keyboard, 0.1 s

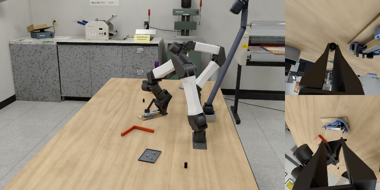R 162 481 1966, -47 78 -41, 76 59 26, 30. L 129 650 1725, 50 81 30, -56 3 83, 12. Camera 693, 0 30 95, 100 0 0

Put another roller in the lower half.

L> a1 r3 k2 e3 j4 x10
